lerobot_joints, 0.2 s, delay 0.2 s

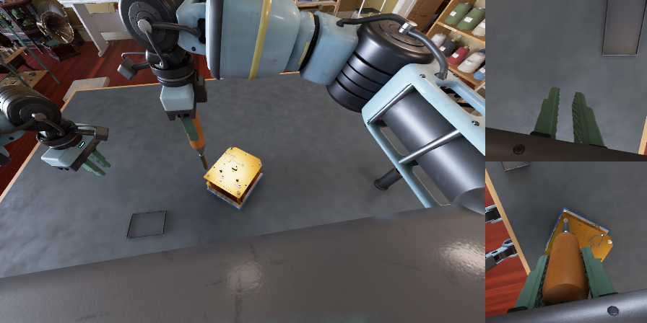R joints 118 2 -82 80 -85 99 -9, 469 56 307, 0 0 -100, 100 -3 0, 37. L joints 107 60 -92 101 -93 85 -65, 490 347 173, 0 0 -100, -96 27 0, 17. Torso joints 449. Camera 161 -11 592, 57 -9 -82, -15 -99 0
{"right_j1.pos": 117.6, "right_j2.pos": 2.2, "right_j3.pos": -82.0, "right_j4.pos": 80.4, "right_j5.pos": -85.4, "right_j6.pos": 99.2, "right_j7.pos": -9.1, "right_grip.pos": 33, "left_j1.pos": 107.4, "left_j2.pos": 60.4, "left_j3.pos": -92.1, "left_j4.pos": 101.4, "left_j5.pos": -93.1, "left_j6.pos": 84.7, "left_j7.pos": -64.5, "left_grip.pos": 15, "t1.pos": 448.7}

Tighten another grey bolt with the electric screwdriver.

{"right_j1.pos": 117.1, "right_j2.pos": 2.3, "right_j3.pos": -82.3, "right_j4.pos": 80.6, "right_j5.pos": -85.8, "right_j6.pos": 98.8, "right_j7.pos": -9.1, "right_grip.pos": 24, "left_j1.pos": 107.4, "left_j2.pos": 60.4, "left_j3.pos": -92.1, "left_j4.pos": 101.4, "left_j5.pos": -93.1, "left_j6.pos": 84.7, "left_j7.pos": -64.5, "left_grip.pos": 15, "t1.pos": 448.8}
